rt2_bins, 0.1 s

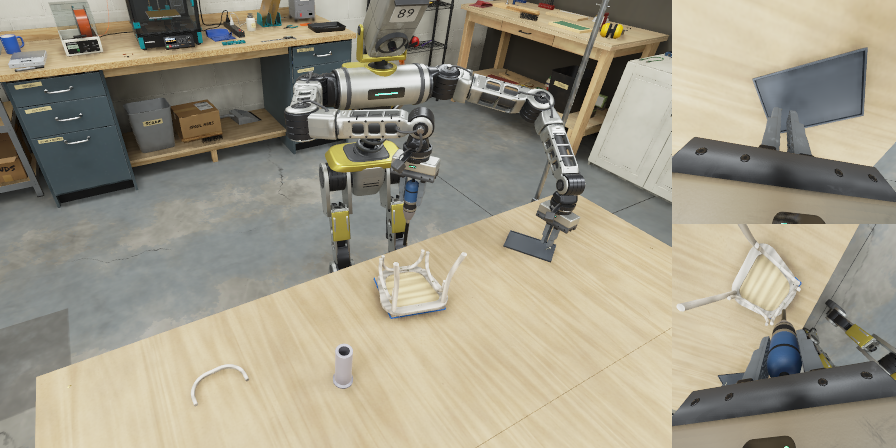R 469 -43 280, 0 1 -100, -64 -77 -1, 35. L 457 457 37, 1 -3 -100, -95 -30 0, 10. Base. Camera 1345 -470 907, -77 20 -60, 24 97 2

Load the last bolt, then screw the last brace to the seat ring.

0 128 128 128 128 128 128 197 128 129 124 129 129 110 232 128 128 128
